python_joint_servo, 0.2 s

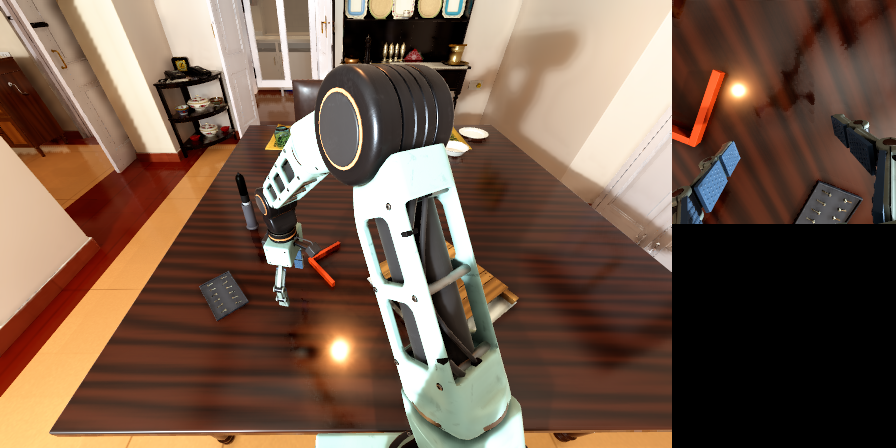R joints -24 33 10 104 -8 44 -40, 445 251 95, 0 -1 -100, -98 21 0, 114. Torso joints 304. Base. Camera 4 134 689, 76 -1 -66, -1 -100 0
arm.servo_j([-0.413, 0.570, 0.175, 1.819, -0.148, 0.772, -0.697])
arm.gripper.move(0.114)
torso.move(0.304)
base.move(0.000, 0.000, 0.000)

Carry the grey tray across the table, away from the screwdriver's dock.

arm.servo_j([-0.518, 0.638, 0.145, 1.689, -0.119, 0.825, -0.493])
